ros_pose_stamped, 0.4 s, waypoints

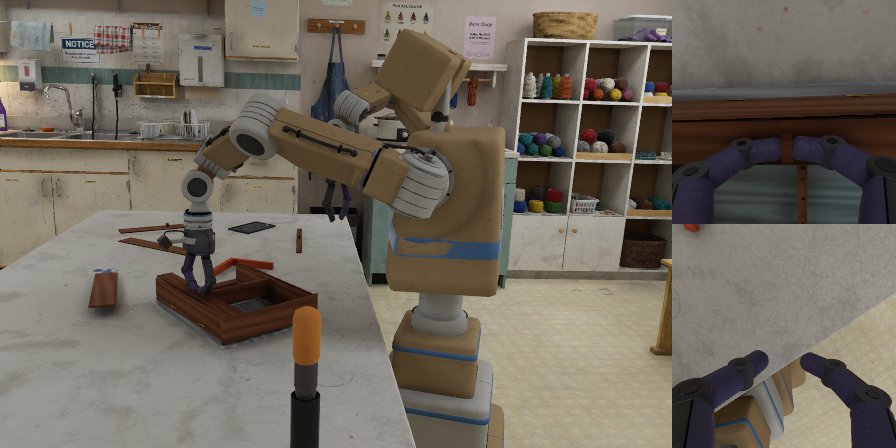R 331 -271 154, 0 0 -100, -35 -94 0, 26, tips 0 -21 146, 0 21 147. L 493 217 63, -1 4 -100, 84 -53 -4, 3, tips 0 12 129, 0 -8 130. Base. Camera -116 1292 506, 27 -94 -23, -96 -28 3
right_pose: {position: {x: 0.3313, y: -0.2709, z: 0.1541}, orientation: {x: 0.984, y: -0.176, z: 0.001, w: 0.000}}
right_gripper: {position: 0.0256}
right_thumb: {thumb_x: 0.0000, thumb_y: -0.0210, thumb_z: 0.1460}
right_index: {index_x: 0.0000, index_y: 0.0212, index_z: 0.1467}
left_pose: {position: {x: 0.4931, y: 0.2169, z: 0.0632}, orientation: {x: -0.876, y: -0.482, z: -0.005, w: 0.023}}
left_gripper: {position: 0.0034}
left_thumb: {thumb_x: 0.0000, thumb_y: 0.0125, thumb_z: 0.1295}
left_index: {index_x: 0.0000, index_y: -0.0076, index_z: 0.1299}
base: {forward: 0.0000, left: 0.0000, turn_left: 0.000}

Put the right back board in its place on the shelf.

right_pose: {position: {x: 0.3314, y: -0.2709, z: 0.1541}, orientation: {x: 0.984, y: -0.176, z: 0.001, w: 0.000}}
right_thumb: {thumb_x: 0.0000, thumb_y: -0.0211, thumb_z: 0.1455}
right_index: {index_x: 0.0000, index_y: 0.0211, index_z: 0.1468}
left_pose: {position: {x: 0.4939, y: 0.2195, z: 0.0624}, orientation: {x: -0.876, y: -0.482, z: -0.005, w: 0.024}}
left_gripper: {position: 0.0000}
left_thumb: {thumb_x: 0.0000, thumb_y: 0.0105, thumb_z: 0.1295}
left_index: {index_x: 0.0000, index_y: -0.0036, index_z: 0.1280}
base: {forward: 0.0000, left: -0.0001, turn_left: 0.000}
